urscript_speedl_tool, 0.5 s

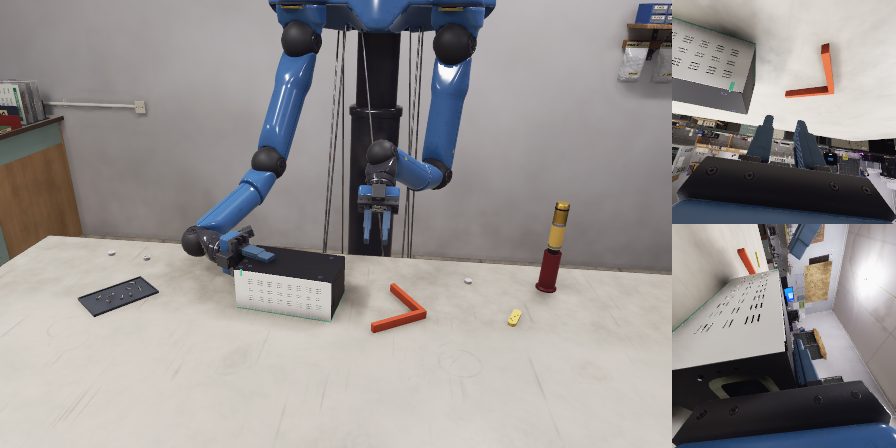R -146 524 988, 85 0 -53, 0 -100 0, 27. L 97 466 1017, -9 65 -75, 99 0 -13, 30. Base. Camera 609, 1 39 92, 100 -1 0

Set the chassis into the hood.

speedl(in_tool([0.002, -0.002, 0.001, 0.02, 0.00, 0.00]), a=5) # right
rq_move(141) # right
speedl(in_tool([0.000, 0.000, 0.000, 0.00, 0.00, 0.00]), a=5) # left
rq_move(173) # left
set_base([0.000, 0.000, 0.000])
